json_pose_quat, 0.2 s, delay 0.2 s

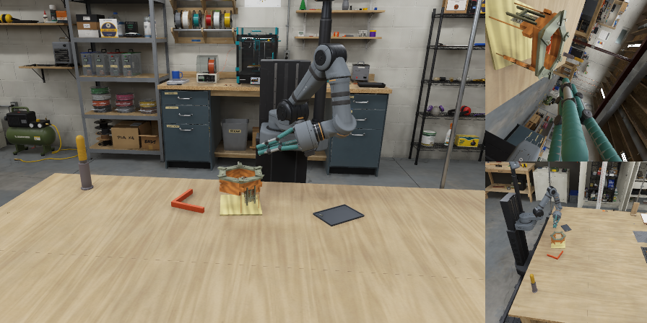R 428 -83 201, 0 -94 -34, 87 -17 46, 9. Base. Camera 1678 -31 595, -94 -9 -33, -10 100 0
{"arm": {"position": [0.428, -0.083, 0.201], "rotation": [0.496, 0.706, 0.413, -0.292], "gripper": 0.009}, "base": [0.000, 0.000, 0.000]}

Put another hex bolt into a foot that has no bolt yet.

{"arm": {"position": [0.430, -0.086, 0.189], "rotation": [0.524, 0.685, 0.400, -0.309], "gripper": 0.005}}
